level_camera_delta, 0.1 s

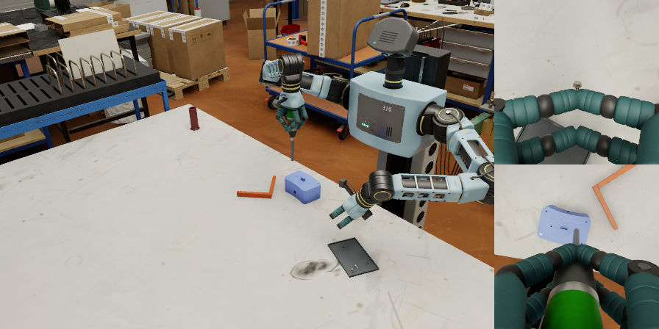R 115 651 1344, 0 100 -2, -75 1 66, 0, tips 20 -5 126, 19 5 126, -19 12 129, -19 -15 130. L 245 864 1087, -41 82 39, 74 4 67, 0, tips 19 5 108, 19 -4 108, -19 -6 108, -19 5 109. Base. Camera 929, -3 51 86, 100 6 0

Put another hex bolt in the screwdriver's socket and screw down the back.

R500499500500500500500t498515491i500473480m500465475r500538474 L494491533513496511501t500495496i500508494m500509493r500491493 B500500500
